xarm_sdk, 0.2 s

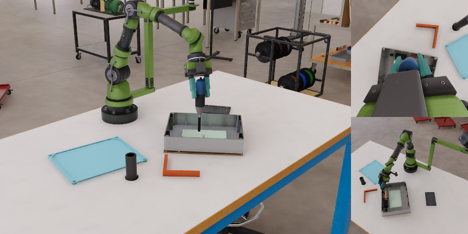R 493 8 239, 40 -24 -89, -50 -86 1, 42. Camera 1523 -1155 803, -65 65 -39, 71 71 0
arm.set_servo_cartesian([492.9, 8.5, 239.2, 179.2, -27.7, -29.8])
arm.set_gripper_position(376)

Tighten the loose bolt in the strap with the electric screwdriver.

arm.set_servo_cartesian([504.6, 18.1, 215.2, 179.2, -28.0, -29.7])
arm.set_gripper_position(13)
